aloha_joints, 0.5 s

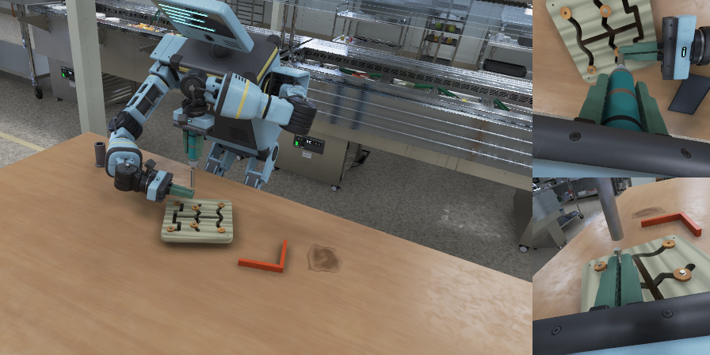R joints 85 6 -65 59 -47 64 -89, 514 133 103, -33 93 -14, 94 33 0, 3. L joints 128 32 -80 95 99 -103 65, 516 142 260, 0 0 -100, -1 -100 0, 30. Torso joints 374. Base. Camera 1470 762 838, -81 -32 -50, -42 90 11
[2.231, 0.551, -1.404, 1.665, 1.721, -1.799, 1.137, 0.27, 1.476, 0.113, -1.129, 1.026, -0.824, 1.120, -1.552, 0.02, 0.374, 0.000, 0.000, 0.000]

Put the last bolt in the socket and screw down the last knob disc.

[2.221, 0.557, -1.405, 1.690, 1.717, -1.791, 1.154, 0.01, 1.476, 0.114, -1.130, 1.026, -0.825, 1.119, -1.552, 0.00, 0.374, 0.000, 0.000, 0.000]
